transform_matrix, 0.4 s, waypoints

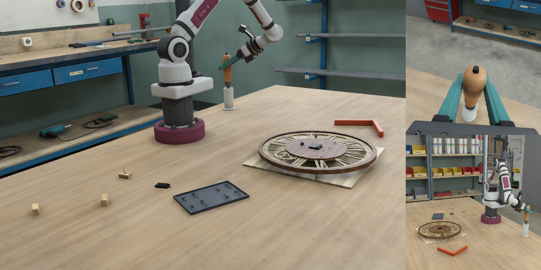R -93 358 175, -83 -22 -52, -25 97 0, 34. Camera 939 -892 428, -65 69 -31, 74 67 -6
matrix: -0.502 -0.250 -0.828 -0.093 -0.127 0.968 -0.216 0.358 0.856 -0.004 -0.517 0.175; gripper: 0.034

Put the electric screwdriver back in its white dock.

matrix: -0.505 -0.249 -0.826 -0.092 -0.128 0.968 -0.214 0.358 0.853 -0.002 -0.521 0.170; gripper: 0.001
